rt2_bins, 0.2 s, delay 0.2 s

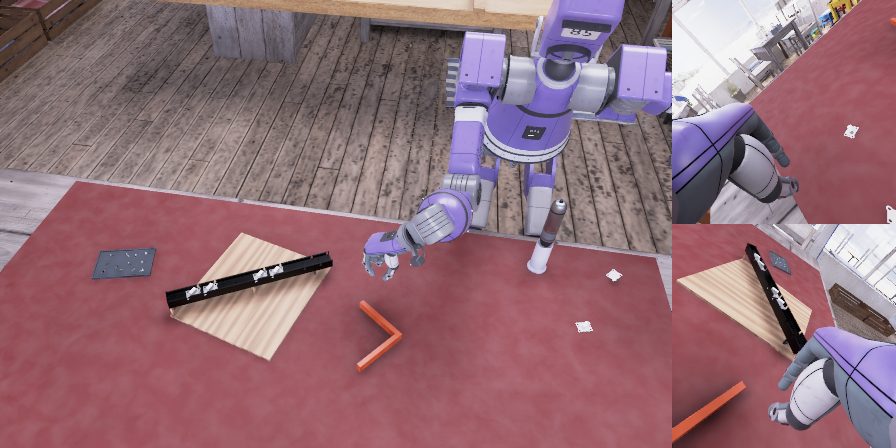R 577 -361 95, 0 0 -100, -25 -97 0, 9, tips 15 30 124, 15 63 125, 6 44 74, -10 40 66. L 455 283 184, 13 -3 -99, -96 26 -14, 6, tips 15 -32 125, 15 -63 126, 7 -44 74, -10 -40 66. Base. Camera 1421 -286 1082, -70 -15 -70, -20 98 -1

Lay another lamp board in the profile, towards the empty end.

0 128 128 128 128 128 128 232 128 128 128 128 128 128 128 128 128 128 128 128 124 124 118 123 118 93 237 128 128 128 128 128 128 128 128 128 128 128 128 128 128 128
